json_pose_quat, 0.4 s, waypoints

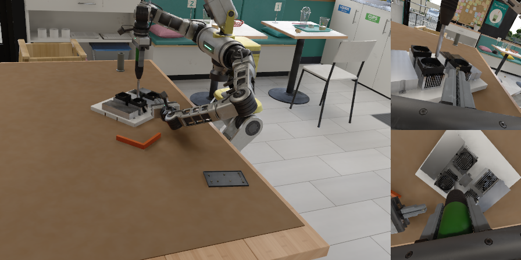R 429 -16 242, 1 0 -100, 0 -100 0, 37. L 376 111 106, 1 -100 -4, -100 -1 8, 3. Base. Camera 946 1704 818, -39 -81 -44, -92 38 11
{"right": {"position": [0.429, -0.016, 0.242], "rotation": [0.001, -1.000, 0.000, -0.005], "gripper": 0.037}, "left": {"position": [0.376, 0.111, 0.106], "rotation": [0.506, 0.530, -0.489, 0.473], "gripper": 0.003}, "base": [0.000, 0.000, 0.000]}

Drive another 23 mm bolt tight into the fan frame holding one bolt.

{"right": {"position": [0.429, -0.016, 0.240], "rotation": [0.001, -1.000, 0.000, 0.001], "gripper": 0.000}, "left": {"position": [0.379, 0.099, 0.108], "rotation": [0.499, 0.501, -0.499, 0.501], "gripper": 0.006}}
